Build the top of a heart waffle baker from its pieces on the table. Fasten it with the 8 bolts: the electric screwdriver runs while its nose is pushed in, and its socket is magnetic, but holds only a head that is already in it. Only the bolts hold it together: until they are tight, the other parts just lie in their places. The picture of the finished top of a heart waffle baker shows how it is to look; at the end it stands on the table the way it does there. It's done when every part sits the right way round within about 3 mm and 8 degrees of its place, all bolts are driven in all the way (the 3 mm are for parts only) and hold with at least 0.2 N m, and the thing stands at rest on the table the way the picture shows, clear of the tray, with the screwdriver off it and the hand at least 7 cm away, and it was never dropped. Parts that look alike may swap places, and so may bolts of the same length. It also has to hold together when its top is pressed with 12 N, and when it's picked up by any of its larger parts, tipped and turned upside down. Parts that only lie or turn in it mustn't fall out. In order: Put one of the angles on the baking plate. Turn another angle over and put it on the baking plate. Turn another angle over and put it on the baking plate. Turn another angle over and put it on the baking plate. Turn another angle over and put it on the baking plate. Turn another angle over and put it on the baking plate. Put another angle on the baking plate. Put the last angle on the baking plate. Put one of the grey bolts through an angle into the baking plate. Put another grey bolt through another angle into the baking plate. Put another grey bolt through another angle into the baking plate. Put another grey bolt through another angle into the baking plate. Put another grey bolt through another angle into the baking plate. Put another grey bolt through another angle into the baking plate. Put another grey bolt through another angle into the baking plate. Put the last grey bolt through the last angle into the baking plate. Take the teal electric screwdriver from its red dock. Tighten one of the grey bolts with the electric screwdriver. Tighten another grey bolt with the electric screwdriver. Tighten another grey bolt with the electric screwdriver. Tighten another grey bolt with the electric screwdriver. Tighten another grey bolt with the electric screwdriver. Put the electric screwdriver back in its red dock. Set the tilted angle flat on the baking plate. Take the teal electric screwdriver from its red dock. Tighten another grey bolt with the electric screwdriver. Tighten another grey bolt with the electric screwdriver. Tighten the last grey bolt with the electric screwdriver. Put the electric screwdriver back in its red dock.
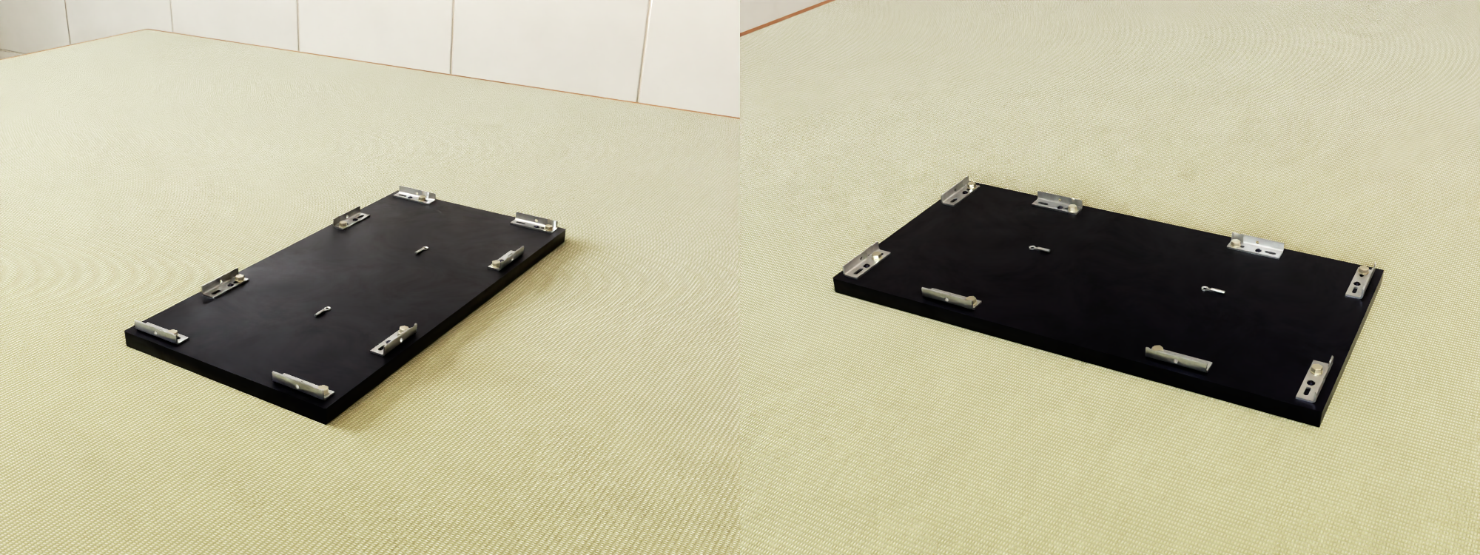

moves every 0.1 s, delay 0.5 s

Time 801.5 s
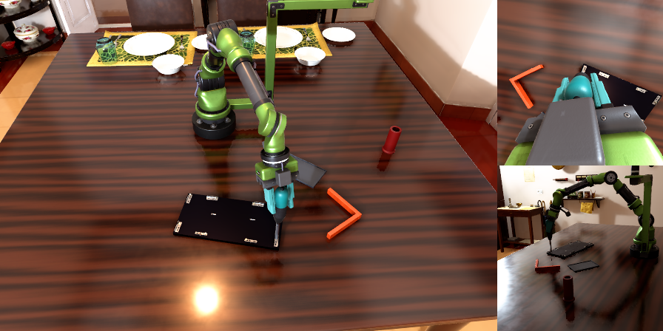C544 R519675395512594469407500463040e482600481

hold
hold
hold
hold
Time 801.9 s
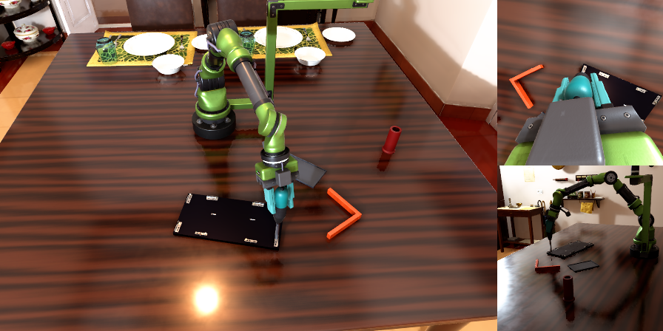C544 R519675395512594469407500463040e482600481

hold
R500501500
R500503500
R500505500
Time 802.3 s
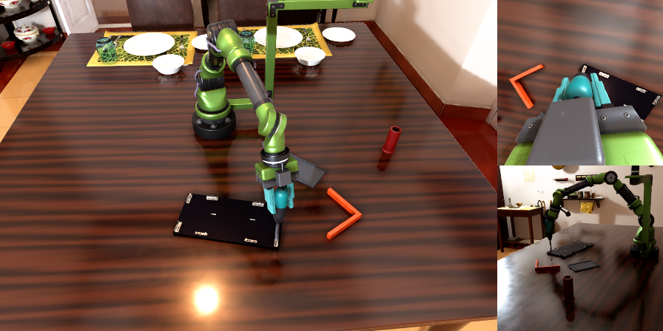C544 R519675395512594469407500463040e482600481

R500506500
hold
R500505500
R500506500
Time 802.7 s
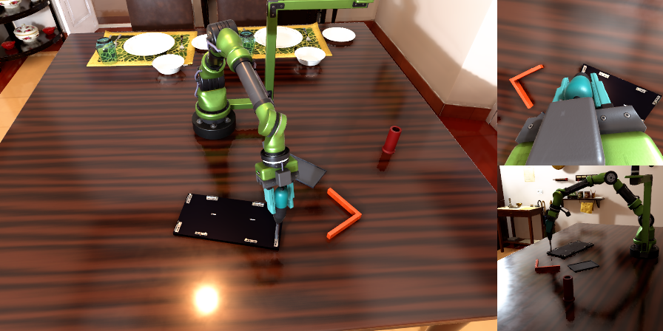C544 R519675395512594469407500463040e482600481

hold
hold
R500506500
hold
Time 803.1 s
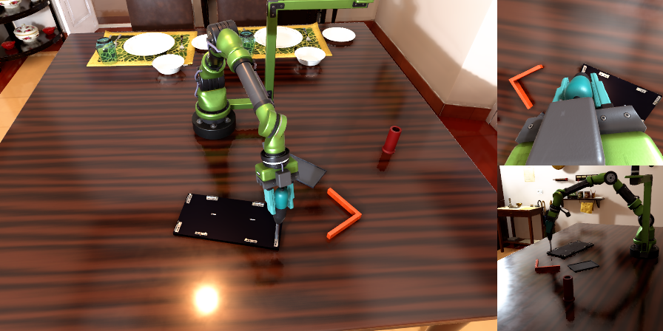C544 R519676395512594469407500463040e482600481

hold
hold
R500506500
hold
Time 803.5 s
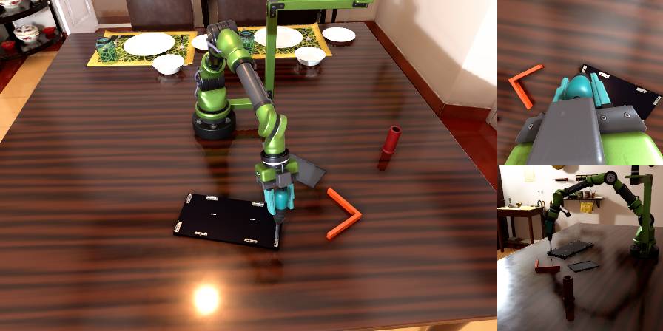C544 R519676395512594469407500463040e482600481

hold
R500506500
hold
hold
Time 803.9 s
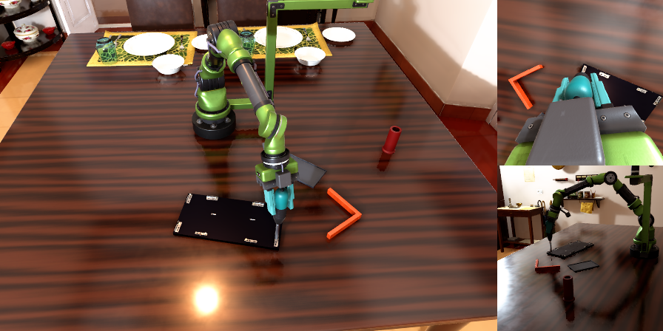C544 R519676394512594469407500463040e482600481

hold
R500506500
hold
hold
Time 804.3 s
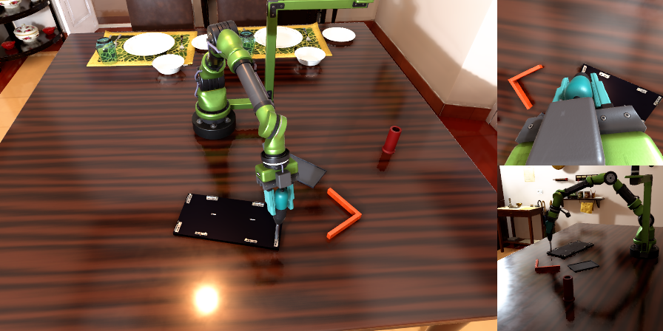C544 R519676394512594469407499463040e482600481

R500506500
hold
hold
R500506500
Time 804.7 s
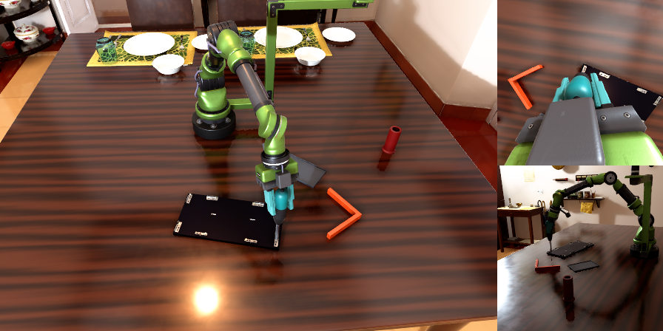C544 R519677394512594469407499463040e482600480

hold
hold
R500506500
hold
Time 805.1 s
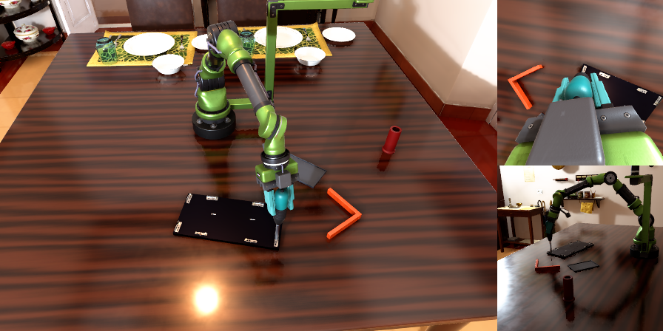C544 R519677394512594469407499463040e482600480

hold
R500507500
hold
R500506501
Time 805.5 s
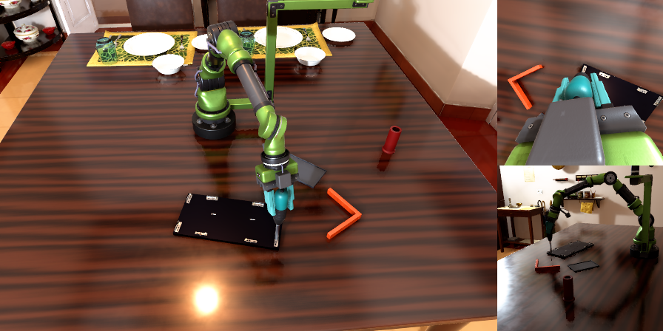C544 R519677394512594469407500463040e482600480

hold
hold
R500506500
hold
